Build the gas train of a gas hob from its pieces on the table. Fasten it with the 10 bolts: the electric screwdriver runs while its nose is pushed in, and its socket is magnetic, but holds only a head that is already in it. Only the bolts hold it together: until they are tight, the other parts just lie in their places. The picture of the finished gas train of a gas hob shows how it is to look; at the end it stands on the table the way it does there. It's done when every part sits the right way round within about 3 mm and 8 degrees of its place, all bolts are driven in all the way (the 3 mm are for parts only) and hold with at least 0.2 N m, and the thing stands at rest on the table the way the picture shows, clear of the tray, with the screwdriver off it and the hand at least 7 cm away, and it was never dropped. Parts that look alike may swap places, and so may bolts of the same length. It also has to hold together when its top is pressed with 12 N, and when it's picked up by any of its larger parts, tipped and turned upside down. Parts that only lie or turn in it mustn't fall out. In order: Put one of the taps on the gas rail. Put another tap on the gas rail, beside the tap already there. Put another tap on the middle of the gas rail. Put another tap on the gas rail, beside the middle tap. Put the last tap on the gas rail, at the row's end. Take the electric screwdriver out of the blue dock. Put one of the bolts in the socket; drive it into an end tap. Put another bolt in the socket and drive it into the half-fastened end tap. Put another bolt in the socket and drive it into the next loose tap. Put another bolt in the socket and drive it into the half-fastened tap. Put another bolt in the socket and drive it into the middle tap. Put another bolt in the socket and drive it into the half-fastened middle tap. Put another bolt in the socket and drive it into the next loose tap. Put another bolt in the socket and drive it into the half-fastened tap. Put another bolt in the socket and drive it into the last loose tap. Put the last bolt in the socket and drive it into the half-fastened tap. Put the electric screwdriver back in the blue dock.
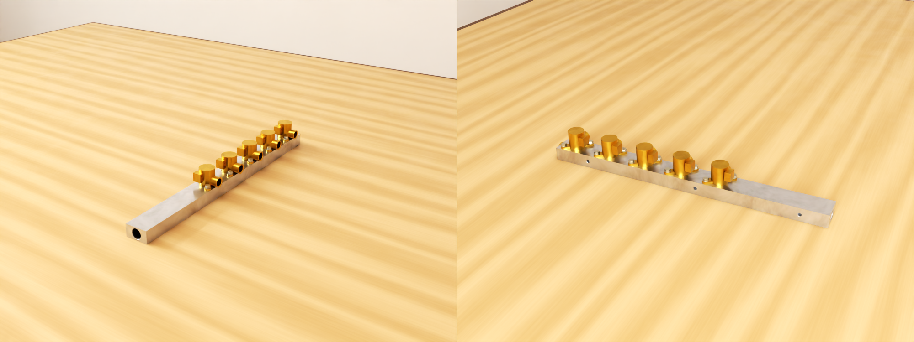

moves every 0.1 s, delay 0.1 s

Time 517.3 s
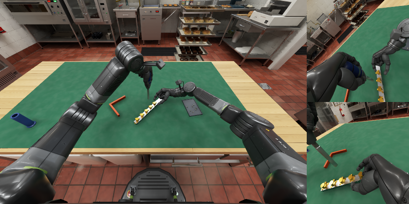C550 R504625358431559458455510589024t515520624i515574626m506543574r490540566l479539559e590585291 L489585355504600502475503403021t522472624i522435625m506436625r490456556l479458551e424583298 E500546

L484521516
L486521514
L489521511
R500499499 L492521507
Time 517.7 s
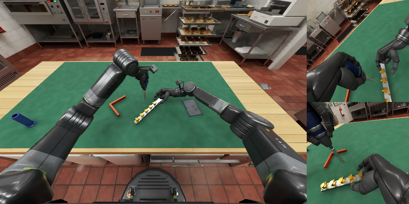C550 R504625358431559458455510589024t515520624i515574626m506543574r490540566l479539559e590585291 L483594361504600502475503403021t522472624i522435625m506436625r490456556l479458551e421587295 E500546

L495520504
L497520501
L499520500
L499519499
